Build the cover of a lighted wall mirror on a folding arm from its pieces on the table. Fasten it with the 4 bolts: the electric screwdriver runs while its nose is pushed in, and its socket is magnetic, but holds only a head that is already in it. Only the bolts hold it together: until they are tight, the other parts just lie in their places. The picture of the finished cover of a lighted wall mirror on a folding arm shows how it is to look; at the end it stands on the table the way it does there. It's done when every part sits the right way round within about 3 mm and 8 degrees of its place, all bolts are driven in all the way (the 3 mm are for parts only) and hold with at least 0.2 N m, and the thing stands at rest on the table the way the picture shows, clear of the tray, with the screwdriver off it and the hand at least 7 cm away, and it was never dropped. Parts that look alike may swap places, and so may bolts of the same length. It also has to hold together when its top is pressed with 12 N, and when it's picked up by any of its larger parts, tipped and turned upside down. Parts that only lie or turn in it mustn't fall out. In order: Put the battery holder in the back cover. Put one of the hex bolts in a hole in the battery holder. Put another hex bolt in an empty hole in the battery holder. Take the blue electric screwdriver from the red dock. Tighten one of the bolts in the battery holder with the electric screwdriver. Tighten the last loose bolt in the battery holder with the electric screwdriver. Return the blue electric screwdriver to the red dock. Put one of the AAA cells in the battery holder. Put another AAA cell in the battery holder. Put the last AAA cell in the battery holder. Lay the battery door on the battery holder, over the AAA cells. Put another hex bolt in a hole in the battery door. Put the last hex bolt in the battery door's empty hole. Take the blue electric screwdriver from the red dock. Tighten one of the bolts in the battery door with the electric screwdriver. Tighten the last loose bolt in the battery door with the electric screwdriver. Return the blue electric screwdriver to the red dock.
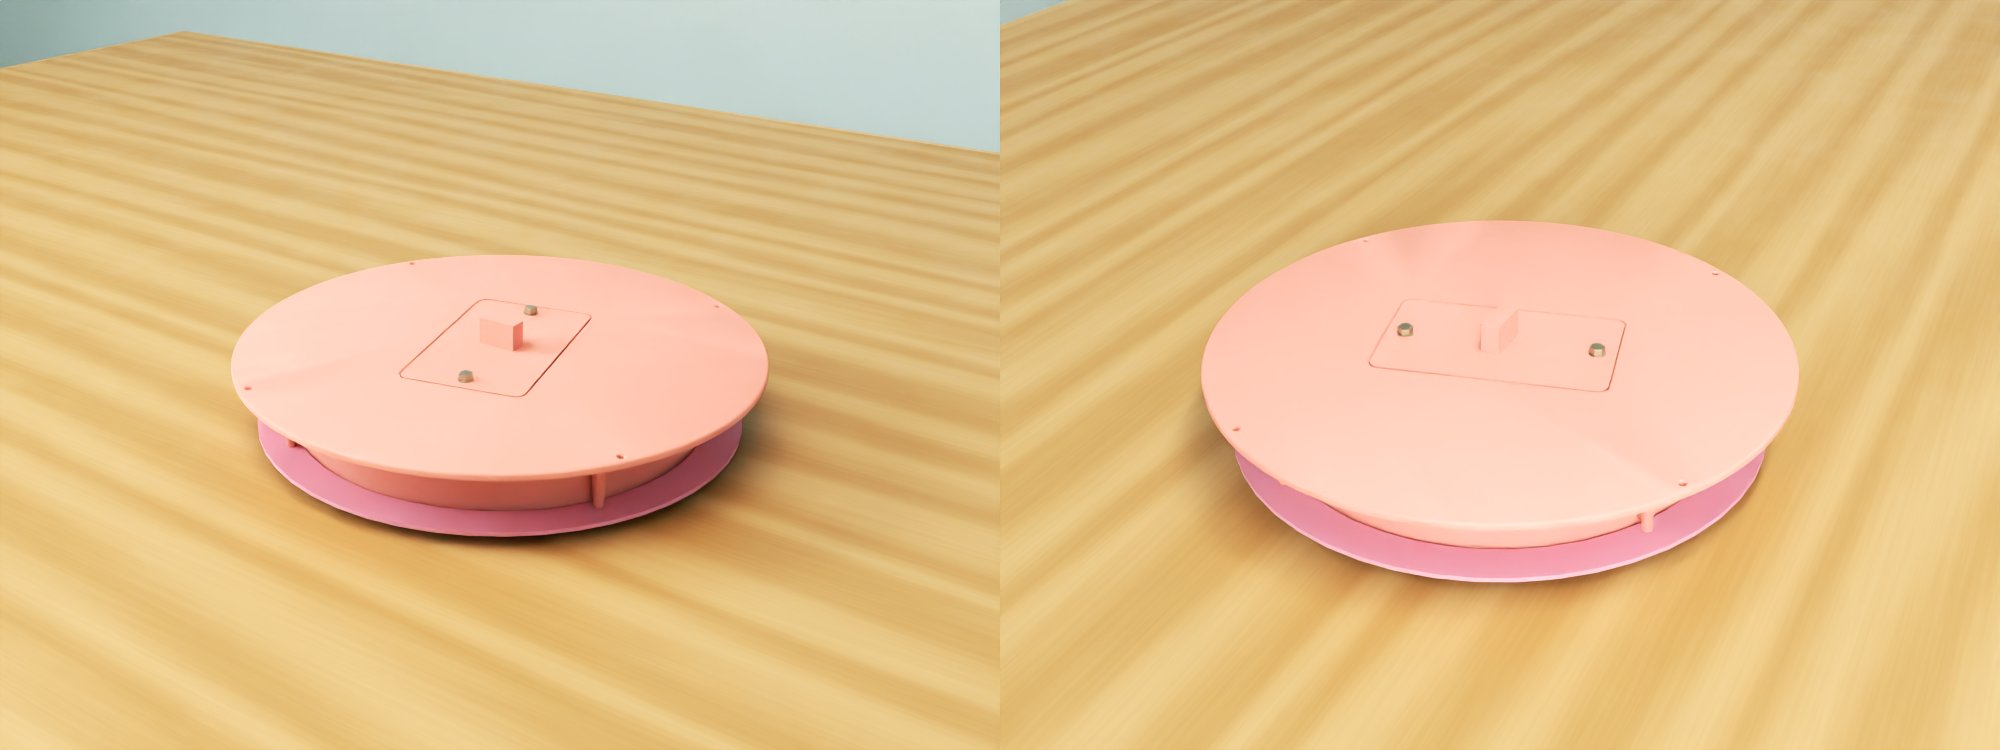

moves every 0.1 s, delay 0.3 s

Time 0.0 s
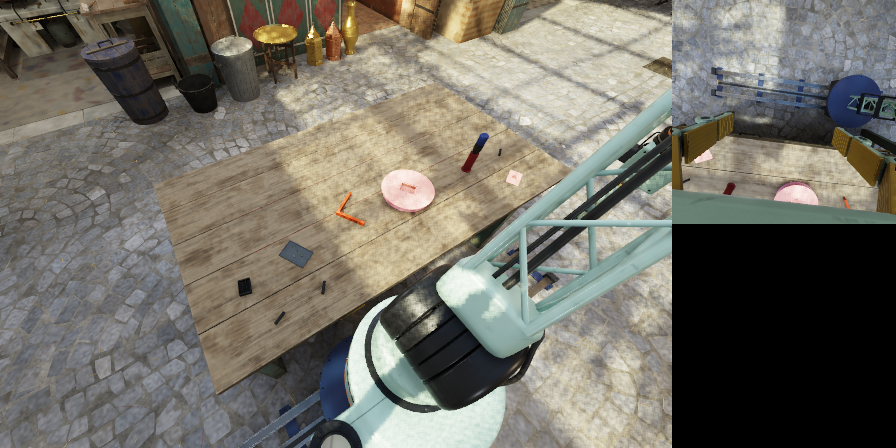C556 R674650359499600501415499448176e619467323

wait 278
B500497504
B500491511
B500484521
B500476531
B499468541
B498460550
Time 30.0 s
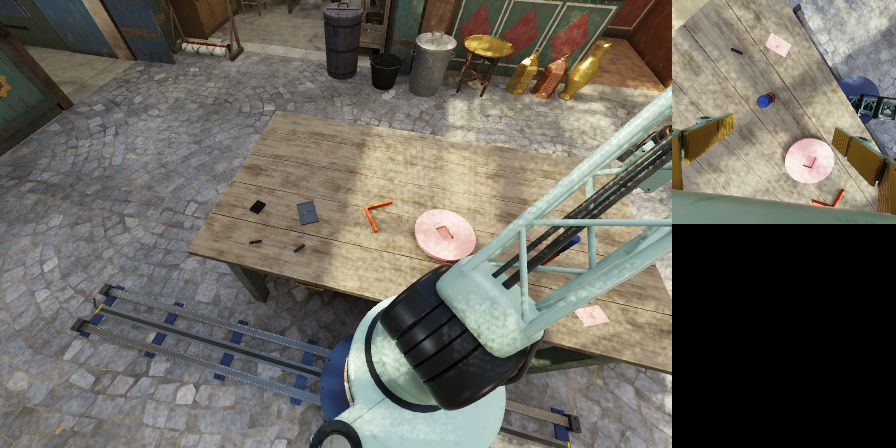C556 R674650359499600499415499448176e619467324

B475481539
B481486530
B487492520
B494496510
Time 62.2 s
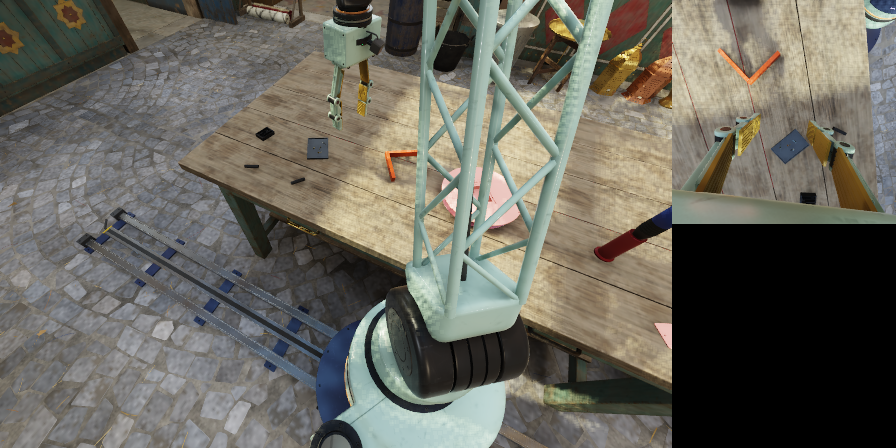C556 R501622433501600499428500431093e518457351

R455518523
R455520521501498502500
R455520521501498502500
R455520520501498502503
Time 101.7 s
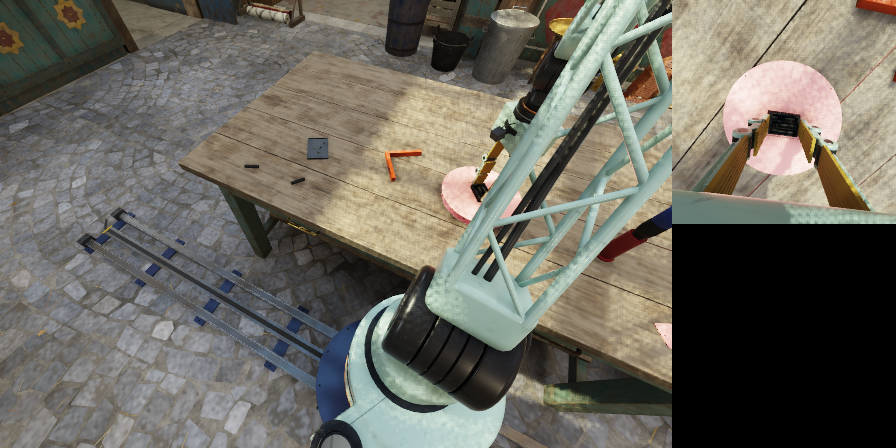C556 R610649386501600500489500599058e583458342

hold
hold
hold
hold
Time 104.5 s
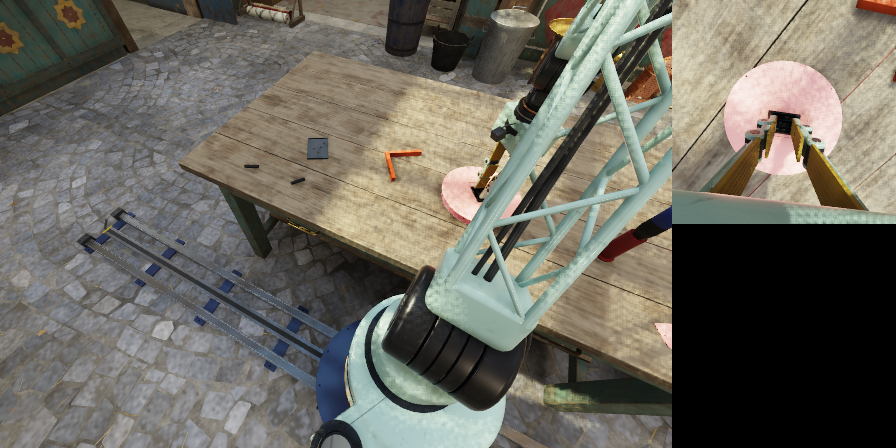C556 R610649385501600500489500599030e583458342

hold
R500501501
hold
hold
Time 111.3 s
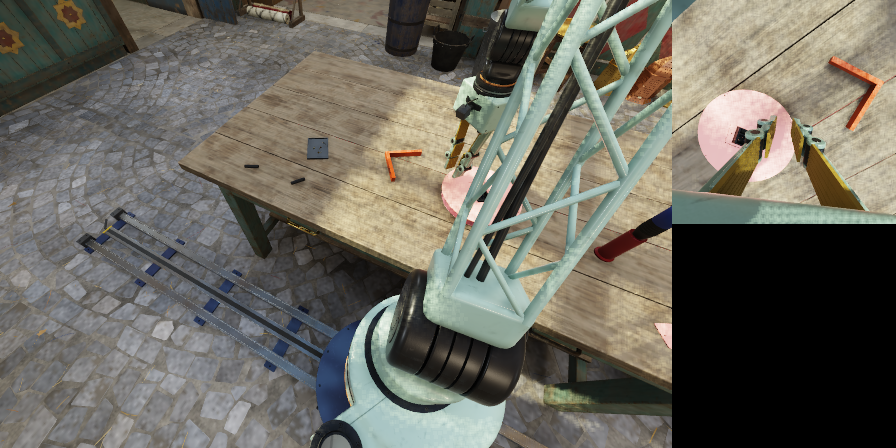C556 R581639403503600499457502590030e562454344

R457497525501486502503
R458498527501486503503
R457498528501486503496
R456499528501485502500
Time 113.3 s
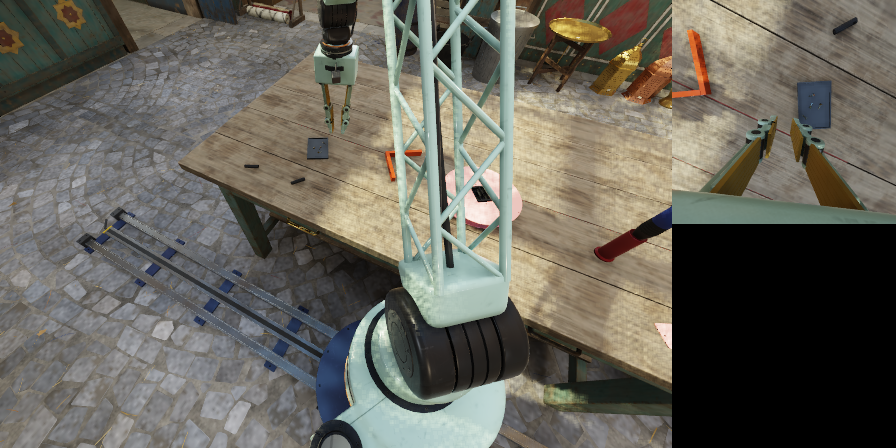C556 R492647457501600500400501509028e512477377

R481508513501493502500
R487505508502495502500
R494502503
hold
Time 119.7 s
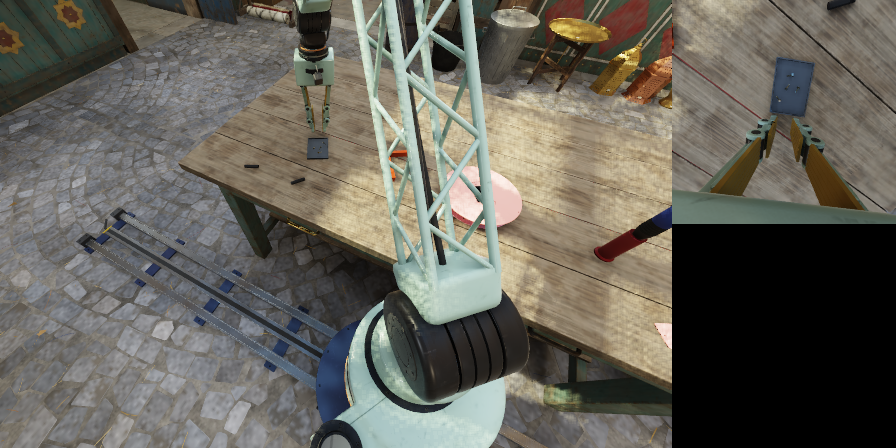C556 R480651464500600501400500496028e504484383

R499499490498515500500
R499498485498520500500
R498499483498523501500
R498499481497526501500
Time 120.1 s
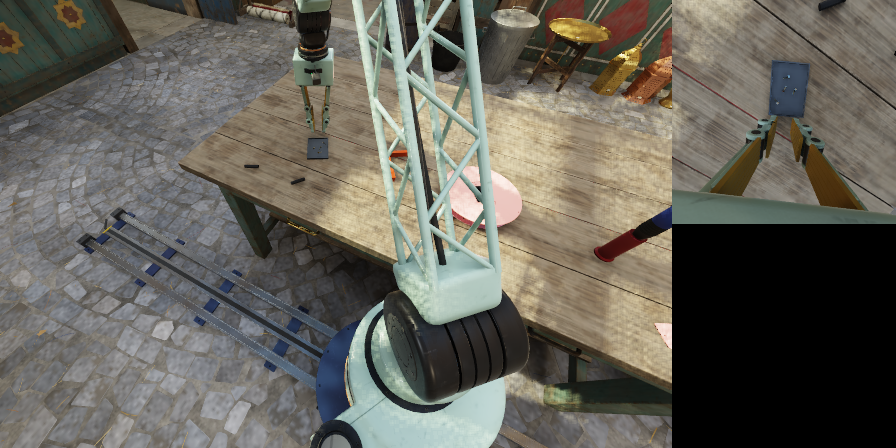C556 R480651461500600500400500507028e504483382

R499501481497527501500
R498503479497527501500
R498503479497527502500
R498504480497527502500
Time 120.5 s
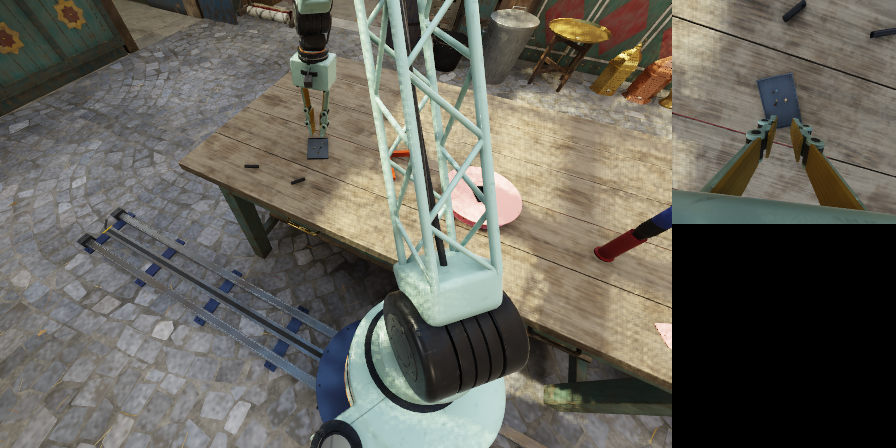C556 R479650454499600498409500541028e504480379

R499504482497526503500
R498505482498525503500
R499505484498523502500
R498506486498519502500
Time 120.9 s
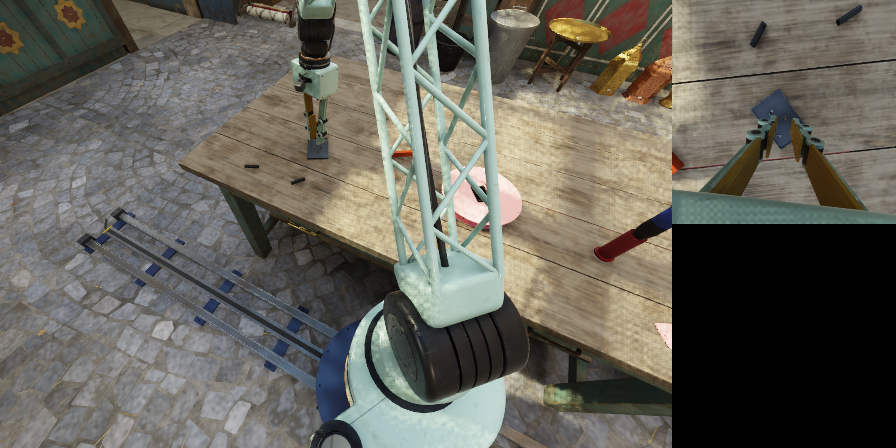C556 R478652446496600496432500573028e505478376

R499505490498515502500
R499503494499510501500
R500501496499506501500
hold
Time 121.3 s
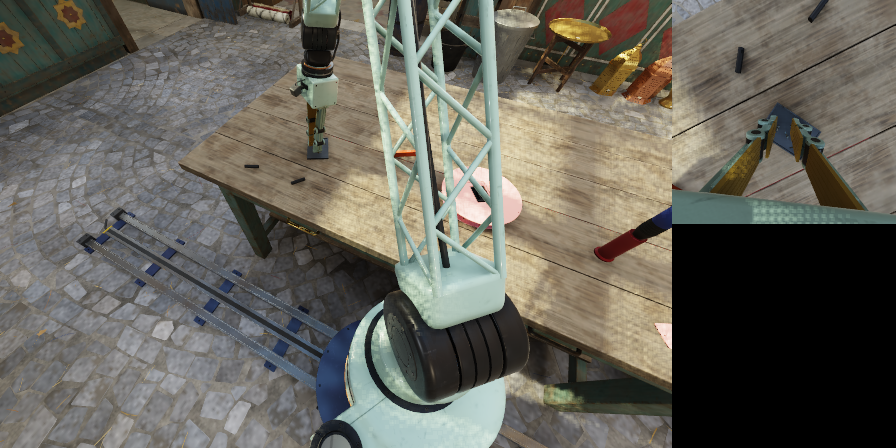C556 R478654440491600496458500591028e506476375

hold
hold
hold
hold
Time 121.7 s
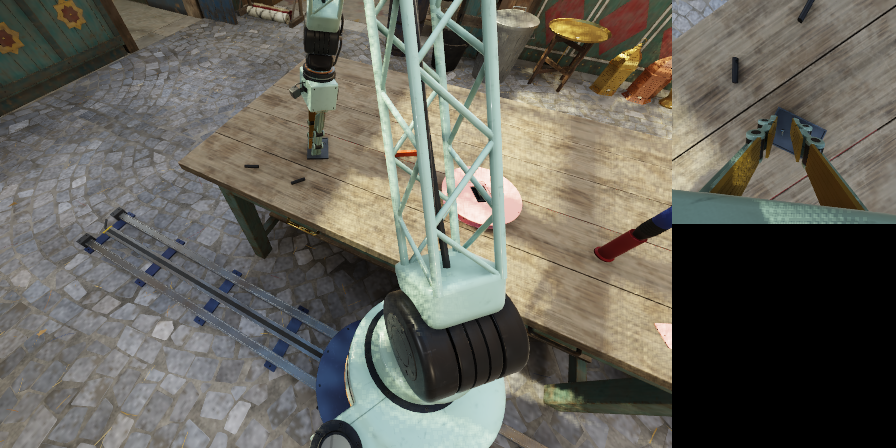C556 R478655438490599496465500594028e507476375

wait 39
R500500500500500500503
R499501500500500500503
R499501500500500500491
R500502500
R501501500501500500483
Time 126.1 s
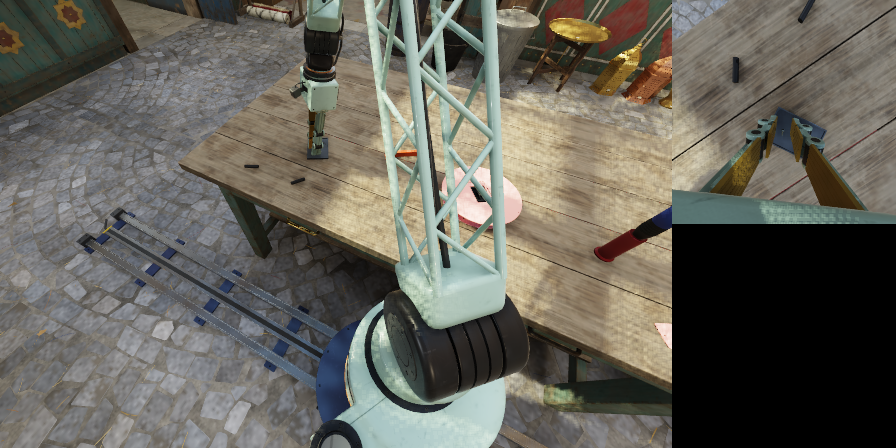C556 R478655438490599496465501594032e507476375

R501502500
R501502500500500500497
R500504500
R500505500
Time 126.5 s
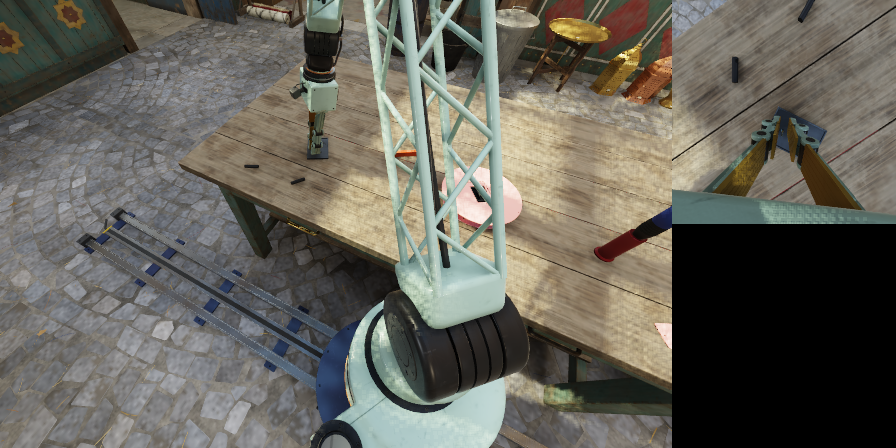C556 R478656438490599496465500594014e507476375

R500506499
R500507499
R500505500
R500503500
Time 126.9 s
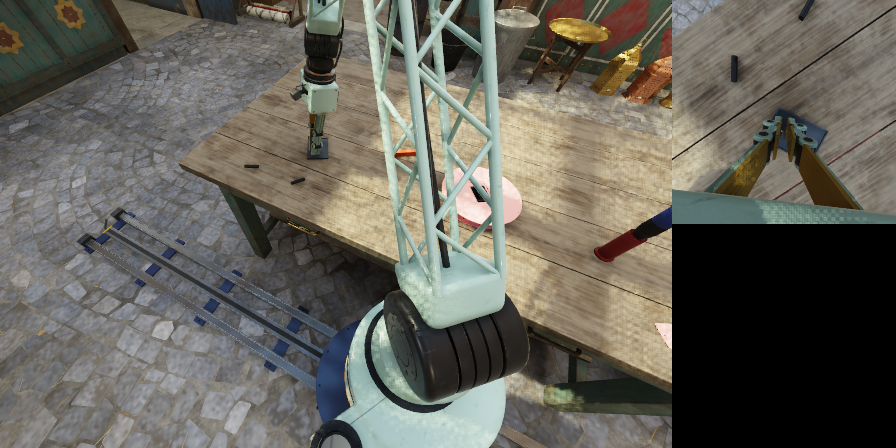C556 R478657438490599496465500594011e507477376

hold
hold
hold
hold
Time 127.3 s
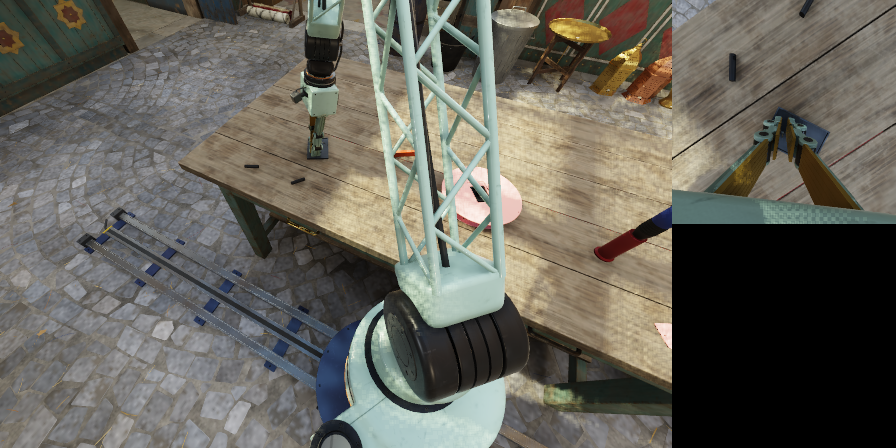C556 R478659438490599496465500594011e506478377

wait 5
R499501500499500502500
R499500500499500503500
R499500500499500503500
hold
hold
R500500500
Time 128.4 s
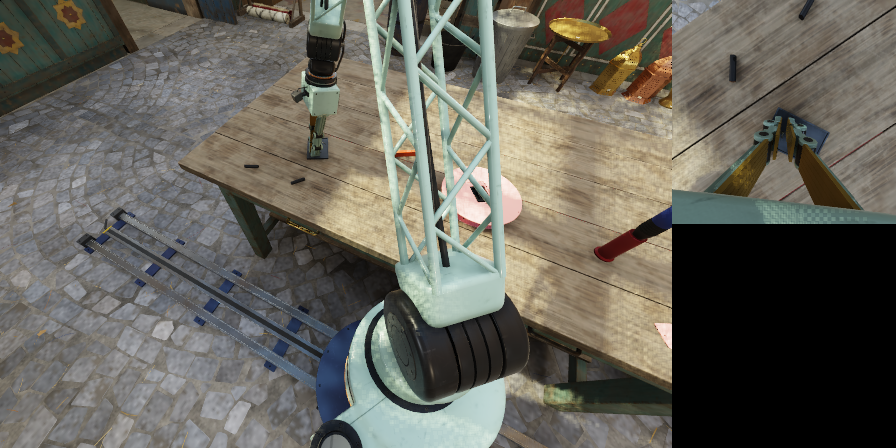C556 R477658438487599495465500594011e508478377

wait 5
R500500500500500498500
R500500500501500498500
hold
hold
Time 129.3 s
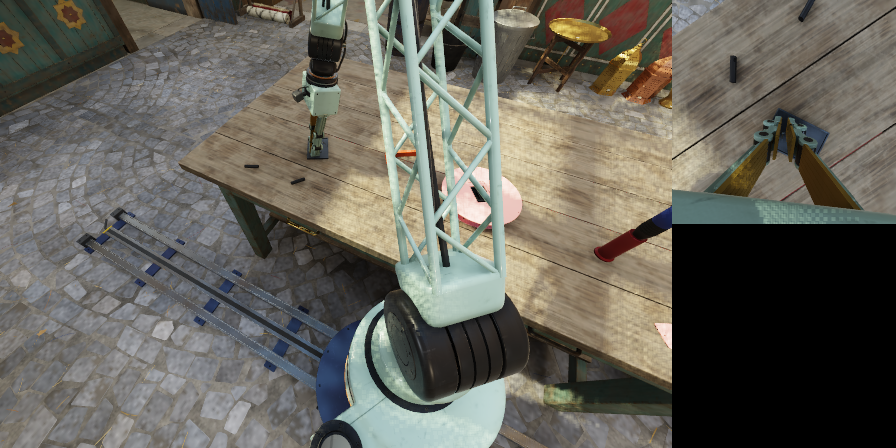C556 R477658438487599495465500594011e507478377

hold
hold
hold
hold
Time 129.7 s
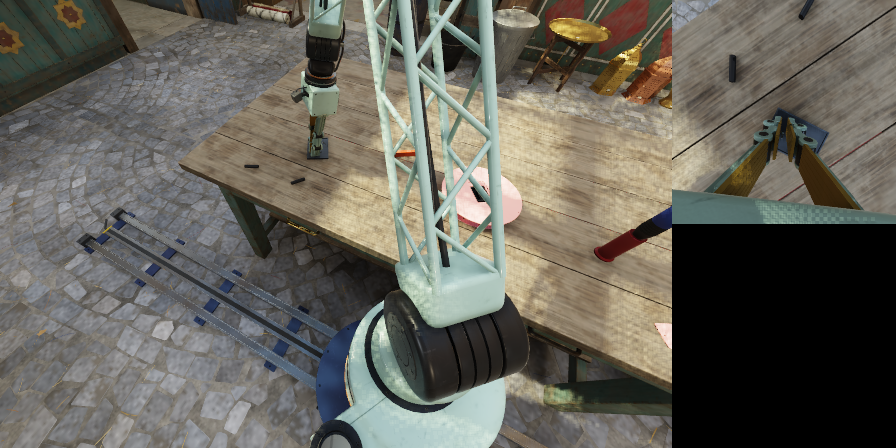C556 R477658438488599496465500594011e507478377

hold
hold
R500500500500500499500
hold
R500500500500500498500
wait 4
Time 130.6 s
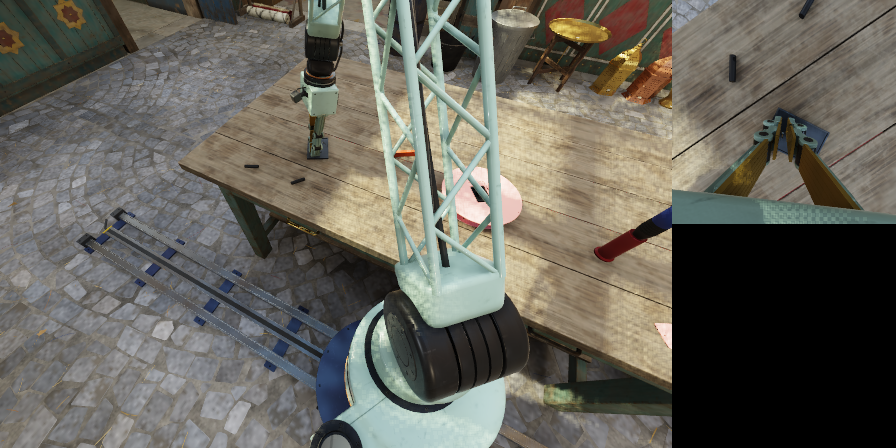C556 R477658438490599496465500594011e506478377

hold
hold
hold
hold
R500500500500500500489
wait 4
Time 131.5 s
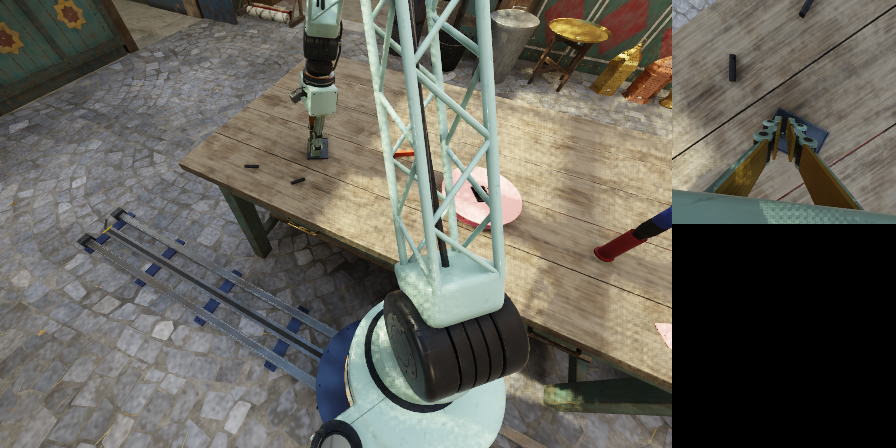C556 R478658438491599496465501594007e506478376

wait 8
R500501500500500500514
R500501500500500500504
hold
hold
R500500500
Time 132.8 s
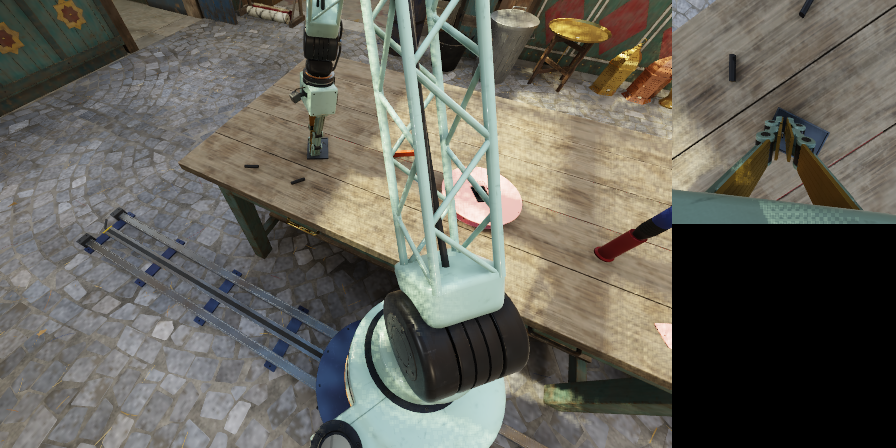C556 R478658438491599496465500594008e506478377

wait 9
R500500500500500501500
R501500500500500502500
R501500500
hold
hold
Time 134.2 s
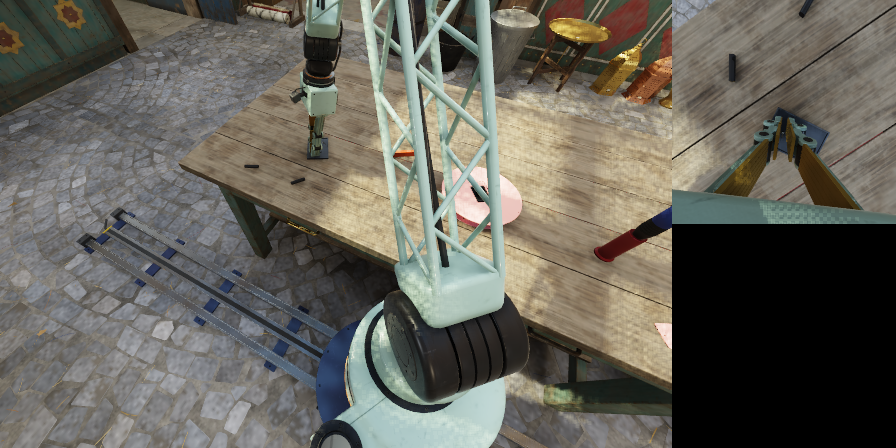C556 R477658438490599496465500594010e507478377

hold
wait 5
R500500499499500502500
R500500499498500504500
hold
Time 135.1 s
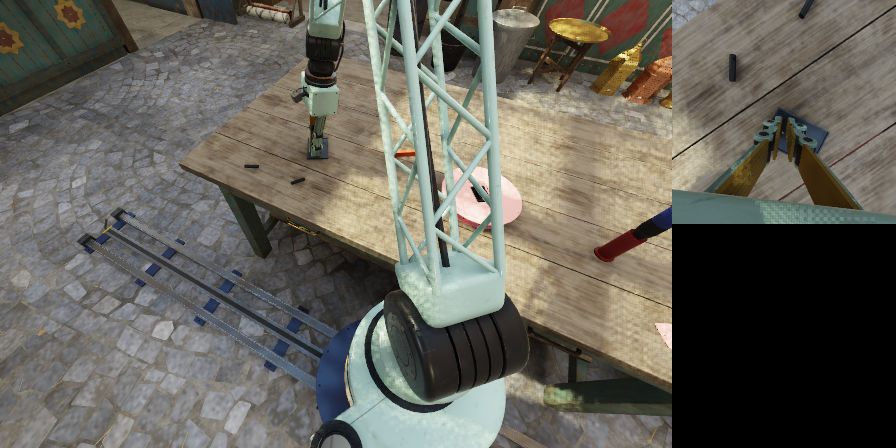C556 R478658438489599496465500594010e507478377

hold
hold
hold
hold
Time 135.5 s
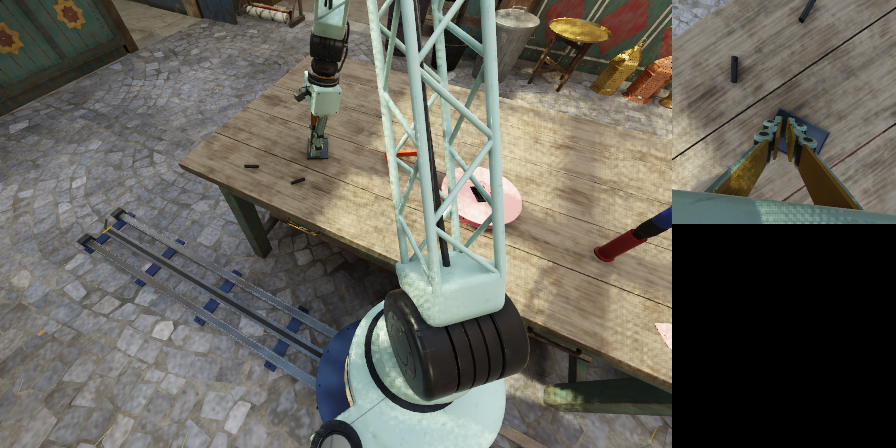C556 R478658438485599494465500594010e509478378

hold
hold
hold
R500500500500500500490
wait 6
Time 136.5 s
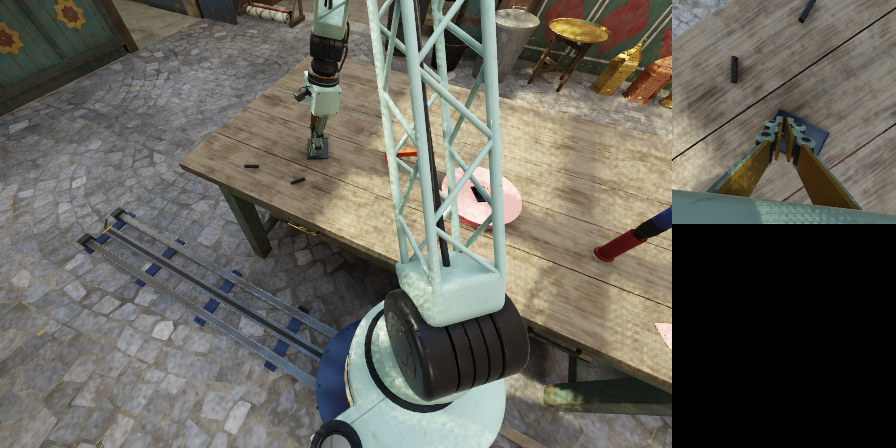C556 R478658438485599494465500594005e509478378

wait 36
R500499500
R500497500
R502493499500499501500
R506490497499498502500
R513486495498496504500
R520483493497494506500
R529482490496491508500
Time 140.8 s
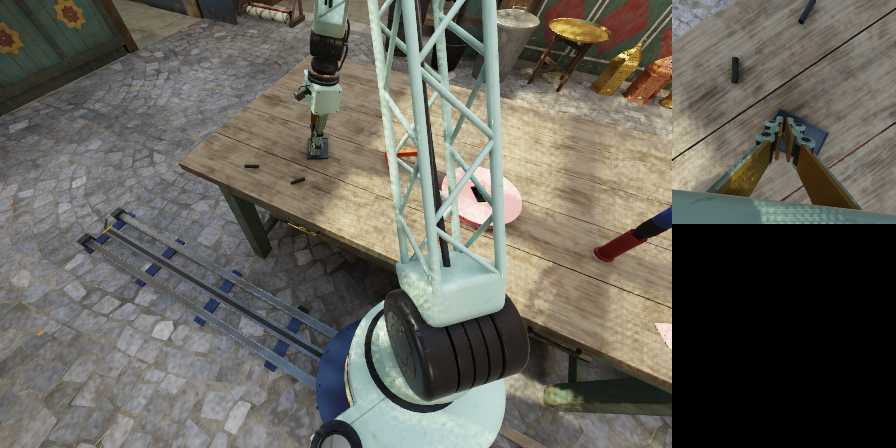C556 R479656438484599494463500593005e510476376

R537483487495489510500
R543484485493487511500
R547483484492486511500
R547485483491486510500
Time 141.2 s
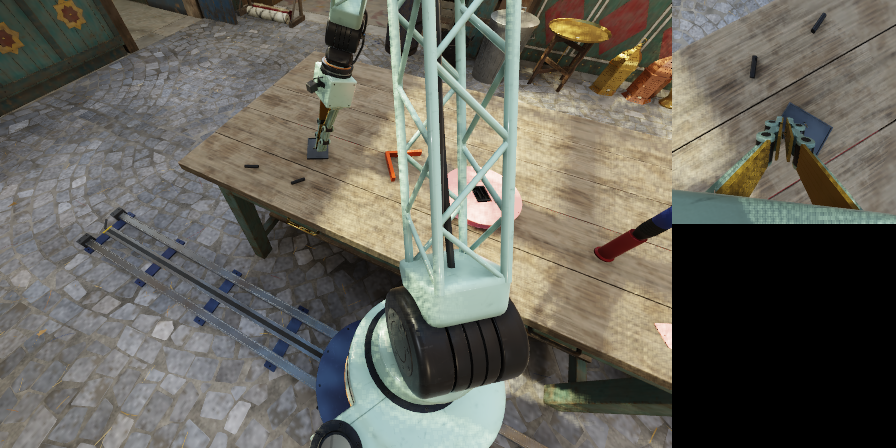C556 R488649434477597489455499589005e522473374

R547488484490485509500
R547490484489485509500
R549491485489485509500
R549492483489485508500
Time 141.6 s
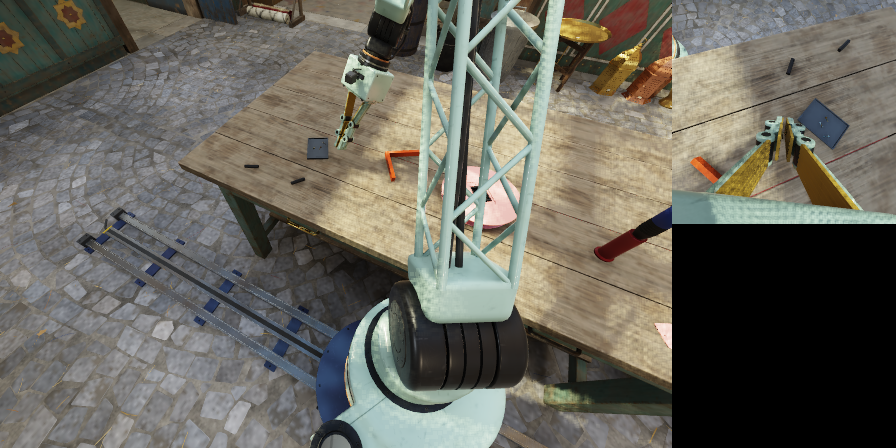C556 R506642428466591476439498579005e539474377

R549492482488485508500
R549493481487485507500
R549495481487484506500
R549497481487484506500
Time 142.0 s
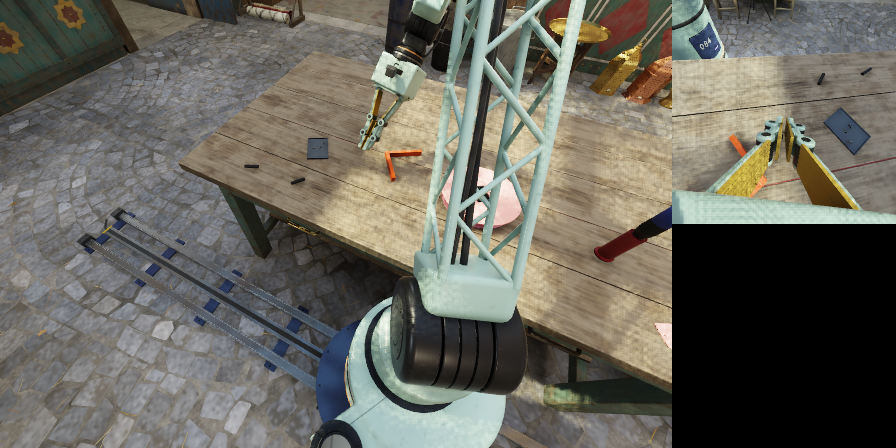C556 R529638420461580455423498564005e553481383

R549499482487484505500
R550501482486484505500
R550503482486484504500
R550505481485484503500
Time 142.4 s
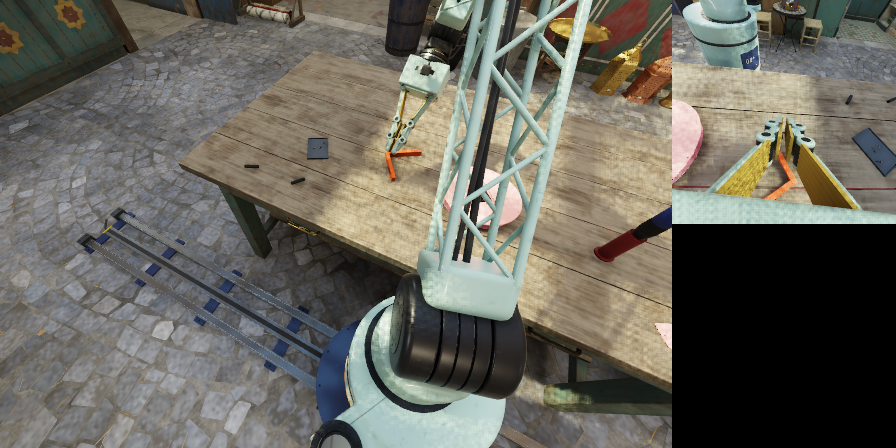C556 R547636413463570438413498549005e563491390

R548505481485484503500
R548506483486483502500
R549506484486483501500
R549508485486483501500
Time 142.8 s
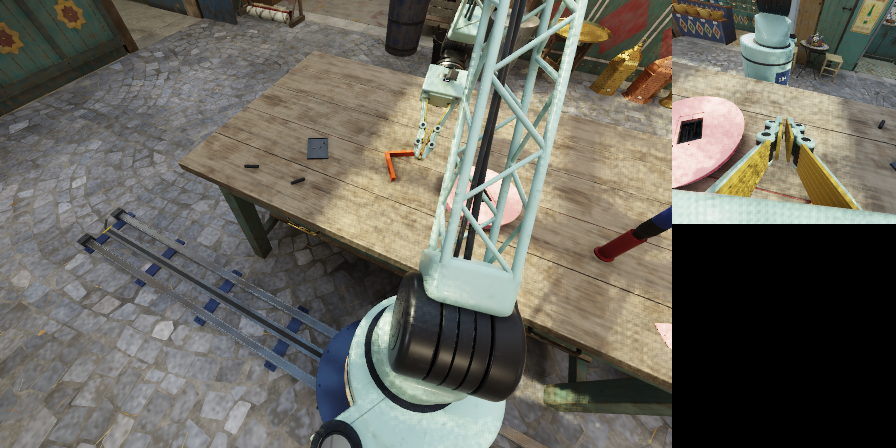C556 R567636406472555421405499532005e572504399

R550510484486483500500
R548512484486483500500
R543514485487484499500
R535514488490486499500
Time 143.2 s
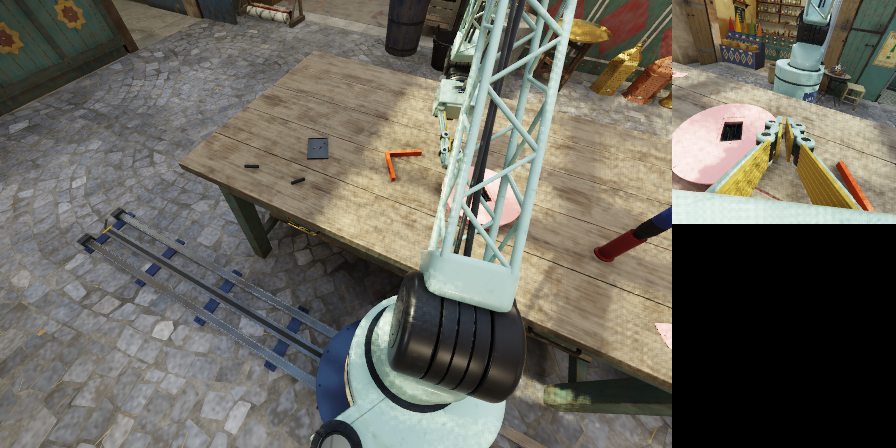C556 R587639400488539409401498513005e578518406

R527512491492489498500
R518510494495492498500
R510508497498495499500
R504505498499497500500
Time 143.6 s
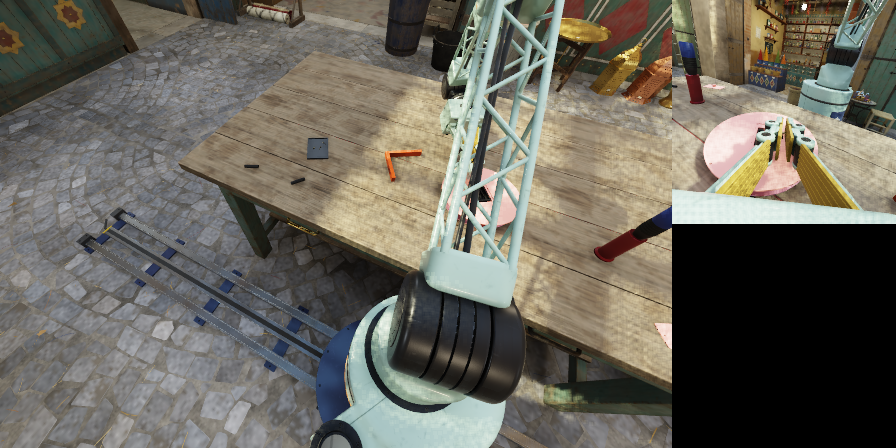C556 R605644394505522403400499495005e581530412

R501503500500498500500
hold
hold
hold
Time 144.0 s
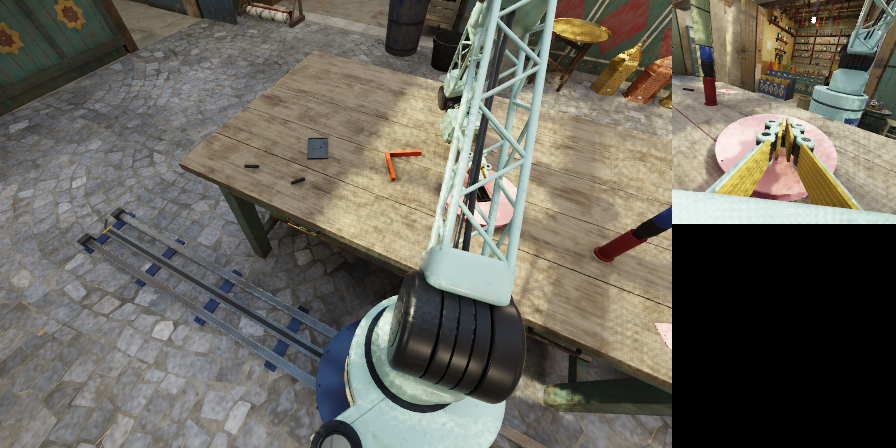C556 R608646393509519402400500491005e581533413

hold
hold
hold
hold
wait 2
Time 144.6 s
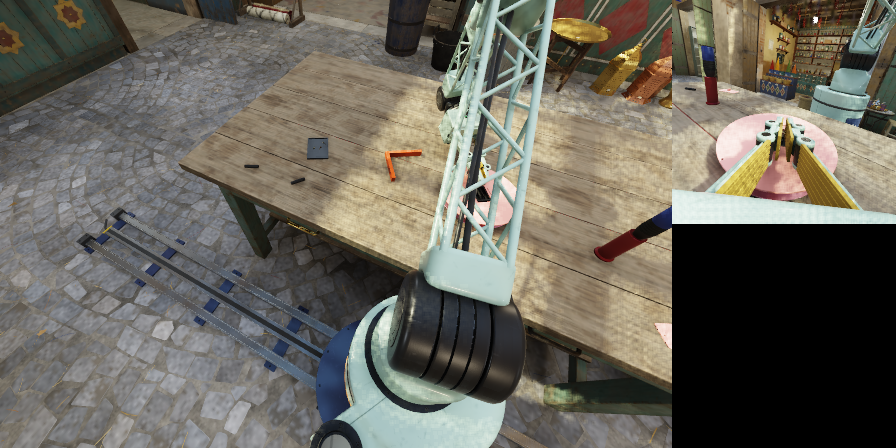C556 R608646393510520402400500490005e581532413

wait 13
R500502500
R499505500
R499508500
R499509500500500499500
R499508500
R499507499
R499505499
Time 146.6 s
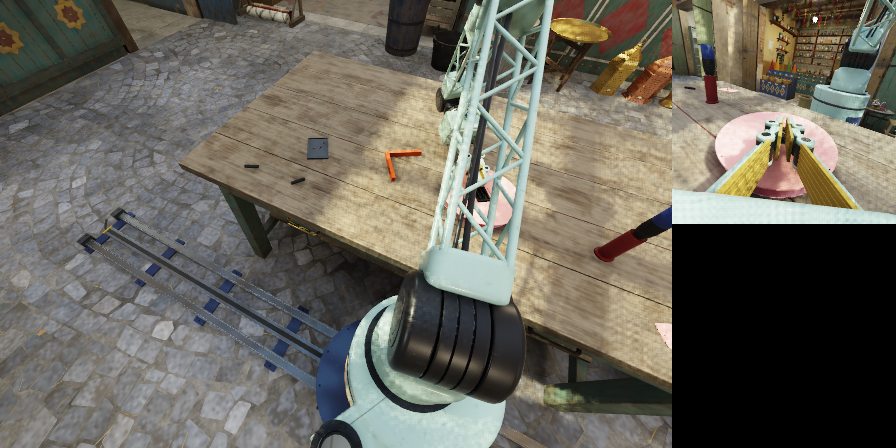C556 R607649393510520402400500490005e581535414

R500504499
R500502500
hold
hold
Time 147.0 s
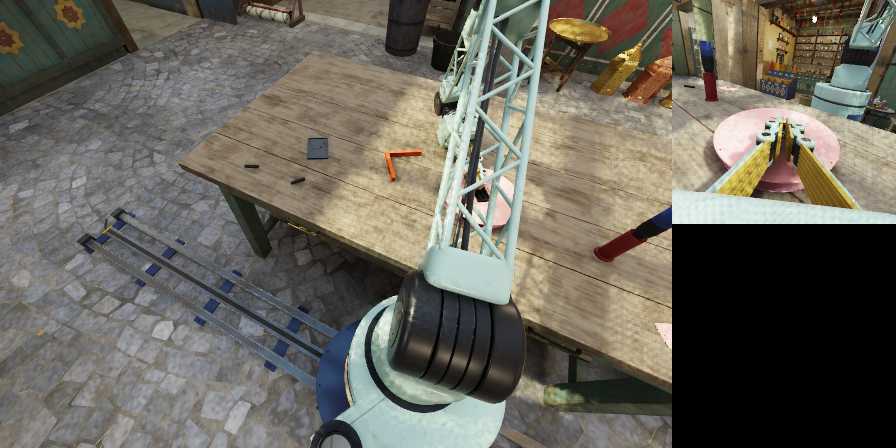C556 R607651393510519402400501490005e581536415

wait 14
R500502501
hold
hold
hold
R499502500
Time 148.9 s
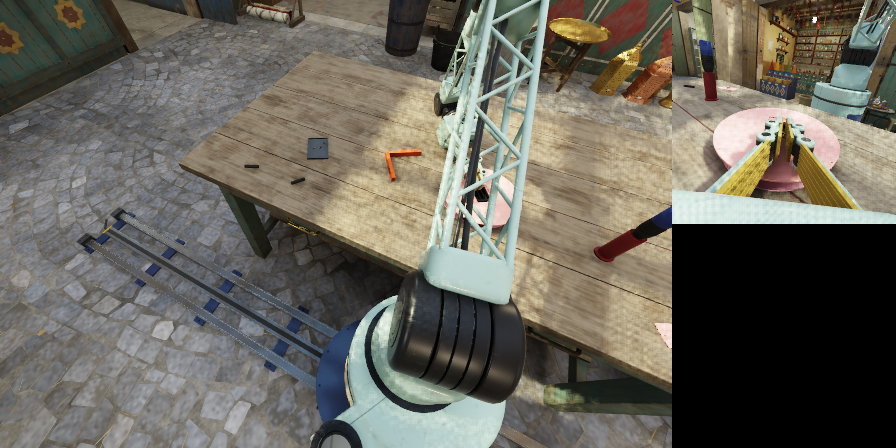C556 R607651393510519402400501490005e581537415

R500502499
hold
hold
R501502500
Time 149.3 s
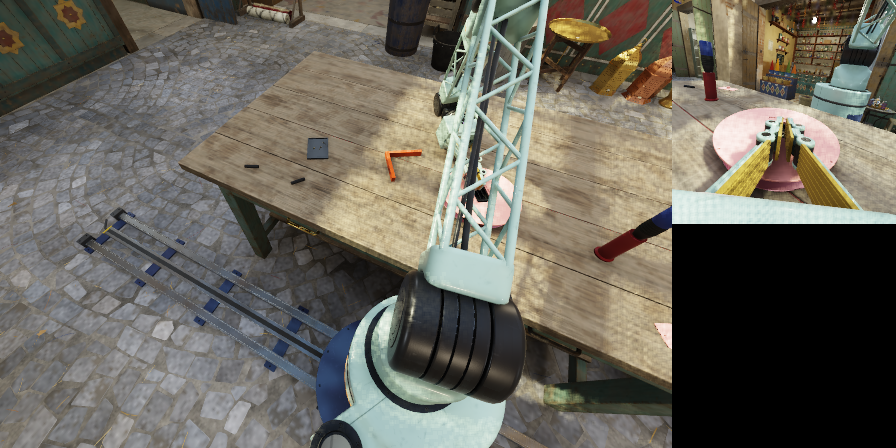C556 R607652393510519402401501490005e580537415

R502502500
R502502501
R501501502501500500500
hold
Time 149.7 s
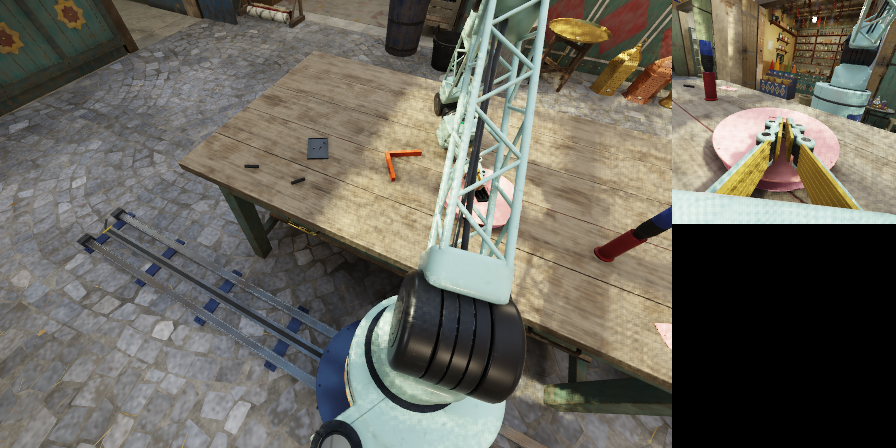C556 R607652393510519402400501490005e581537415

hold
hold
hold
hold
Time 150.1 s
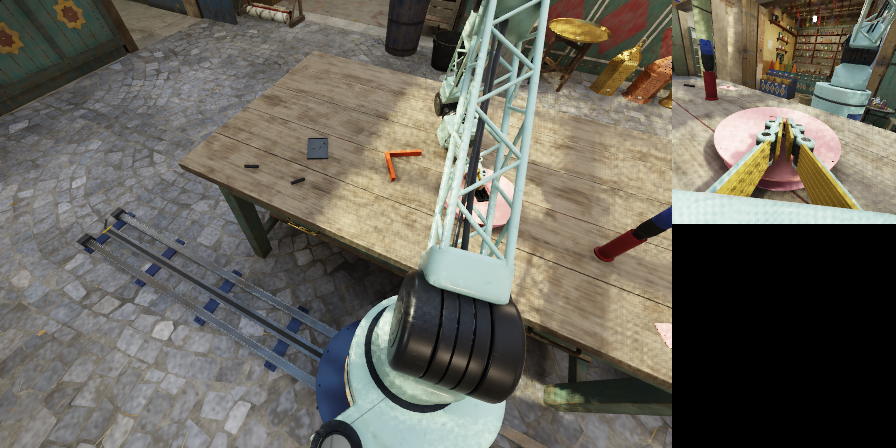C556 R607652393510520402400501490005e581537415

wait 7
R500500501500500500514
R500500501500500500507
hold
hold
hold
hold
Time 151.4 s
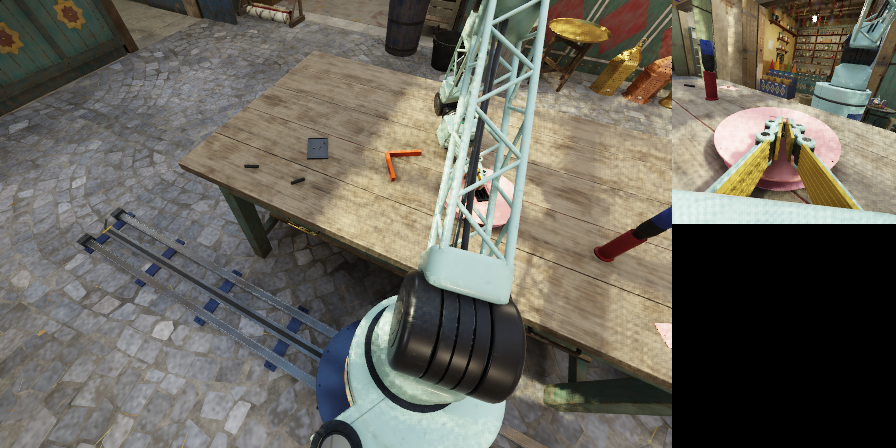C556 R607652393510520402400501490012e581537415

hold
hold
hold
hold
hold
